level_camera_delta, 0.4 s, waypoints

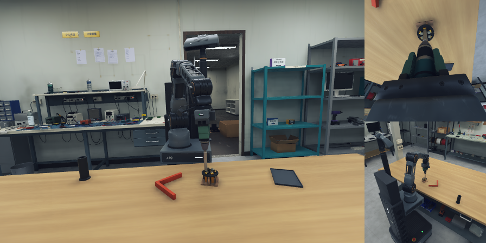R 83 164 703, 4 100 -1, 24 -1 97, 35. Base. Camera 369, -1 15 99, 100 4 0

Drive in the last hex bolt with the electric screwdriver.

R500520500500500500465 B500500500
